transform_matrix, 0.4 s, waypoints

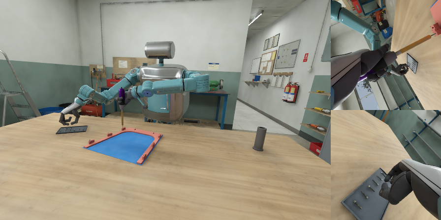R 658 -318 30, 6 6 -100, 82 -58 1, 0, tips 18 37 106, 18 57 108, 6 43 74. L 563 -80 177, 71 -60 -38, 66 75 3, 0, tips 66 -95 79, 21 -30 75, 5 -28 62. Base. Camera 1193 523 353, -89 -39 -24, -41 91 4
right matrix: 0.575 0.816 0.058 0.658 0.814 -0.577 0.061 -0.318 0.084 0.012 -0.996 0.030; gripper: 0.000; thumb: 0.018 0.037 0.106; index: 0.018 0.057 0.108; middle: 0.006 0.043 0.074
left matrix: -0.265 0.656 0.707 0.563 0.271 0.754 -0.598 -0.080 -0.925 0.034 -0.378 0.177; gripper: 0.000; thumb: 0.066 -0.095 0.079; index: 0.021 -0.030 0.075; middle: 0.005 -0.028 0.062
base: 0.000 0.000 0.000

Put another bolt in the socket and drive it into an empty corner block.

right matrix: 0.574 0.816 0.059 0.658 0.814 -0.577 0.061 -0.318 0.084 0.013 -0.996 0.030; thumb: 0.017 0.037 0.106; middle: 0.006 0.043 0.073
left matrix: -0.268 0.656 0.705 0.562 0.274 0.754 -0.597 -0.080 -0.924 0.033 -0.382 0.170; thumb: 0.065 -0.095 0.080; index: 0.021 -0.030 0.068; middle: 0.006 -0.032 0.057
